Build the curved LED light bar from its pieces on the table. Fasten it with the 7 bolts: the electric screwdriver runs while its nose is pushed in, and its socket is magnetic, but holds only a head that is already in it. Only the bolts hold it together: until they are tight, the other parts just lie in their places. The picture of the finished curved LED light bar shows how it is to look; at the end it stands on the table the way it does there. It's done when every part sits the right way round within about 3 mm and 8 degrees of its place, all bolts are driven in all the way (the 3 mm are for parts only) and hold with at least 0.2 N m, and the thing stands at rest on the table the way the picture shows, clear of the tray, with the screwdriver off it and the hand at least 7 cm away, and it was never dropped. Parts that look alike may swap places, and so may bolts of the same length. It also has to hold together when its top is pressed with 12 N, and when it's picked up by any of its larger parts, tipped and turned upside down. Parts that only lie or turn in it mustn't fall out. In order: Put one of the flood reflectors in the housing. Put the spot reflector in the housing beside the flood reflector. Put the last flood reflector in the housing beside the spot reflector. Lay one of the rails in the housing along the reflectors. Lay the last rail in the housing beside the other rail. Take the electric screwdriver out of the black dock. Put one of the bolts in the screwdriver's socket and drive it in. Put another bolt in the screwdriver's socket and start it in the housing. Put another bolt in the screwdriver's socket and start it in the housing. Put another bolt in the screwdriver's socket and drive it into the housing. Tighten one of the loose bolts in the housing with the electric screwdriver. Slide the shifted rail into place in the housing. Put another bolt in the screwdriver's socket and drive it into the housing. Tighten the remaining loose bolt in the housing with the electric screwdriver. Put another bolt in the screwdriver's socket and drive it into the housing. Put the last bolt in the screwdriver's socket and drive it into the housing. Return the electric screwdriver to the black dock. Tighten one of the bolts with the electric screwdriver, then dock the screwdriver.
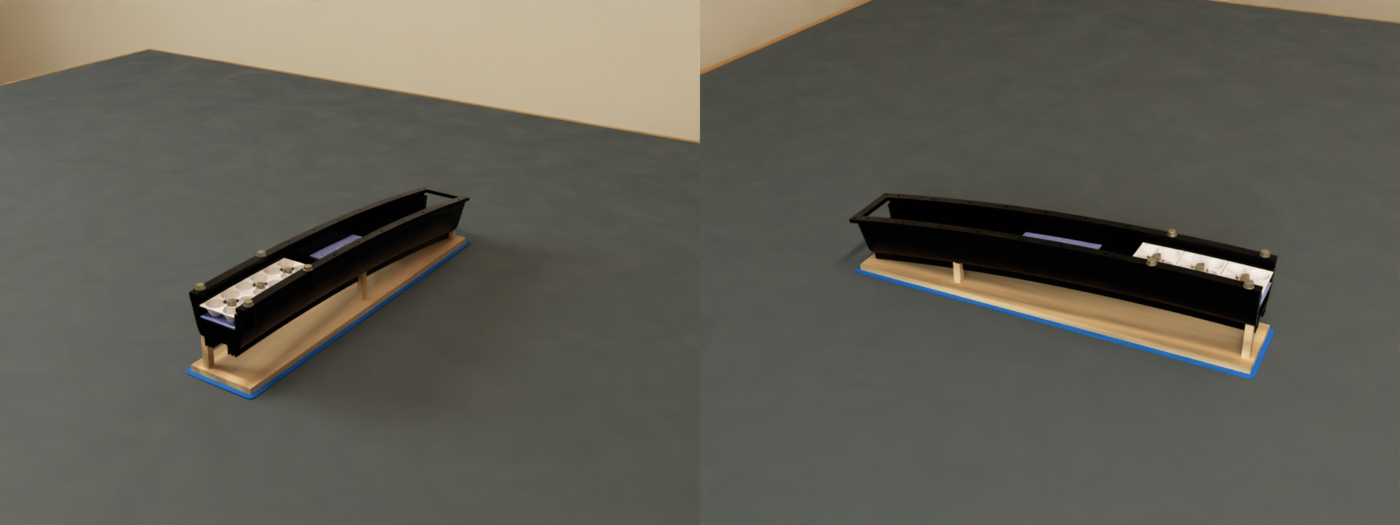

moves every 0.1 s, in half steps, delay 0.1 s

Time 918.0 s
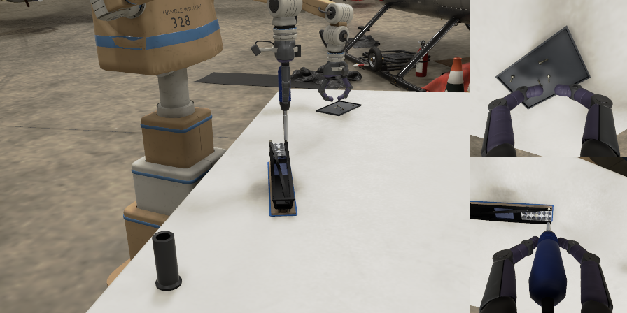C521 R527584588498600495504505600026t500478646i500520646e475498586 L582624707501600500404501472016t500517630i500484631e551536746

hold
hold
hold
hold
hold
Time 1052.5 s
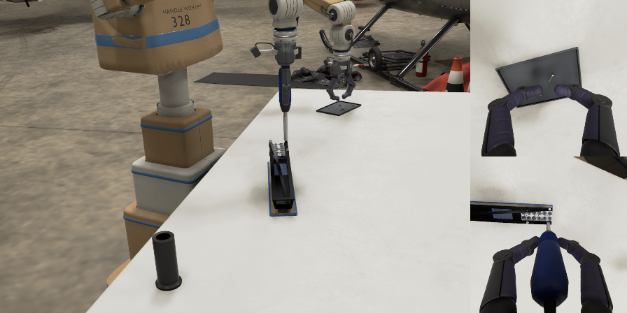C521 R527584585498600502505498600025t500479646i500520646e474499582 L587623709499600500582501557017t500517630i500484631e553527742

hold
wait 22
R496492500
R495490502
hold
R494496504
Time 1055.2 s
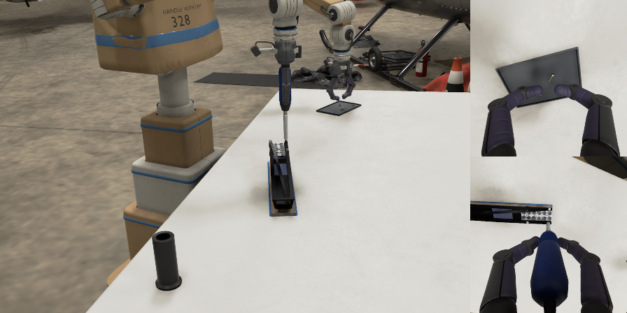C521 R527583585498600502505498600025t500479646i500520646e474499583 L587623709499600500582501557017t500517630i500484631e553527742

hold
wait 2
R496498500
hold
R494500499
R494500499
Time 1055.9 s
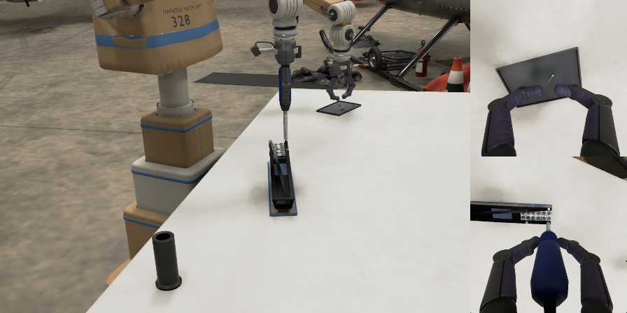C521 R527583585498600502504498600025t500479646i500520646e474499583 L587623709499600500582501557017t500517630i500484631e553527742

R494500499
R496500500
hold
R496496500
hold
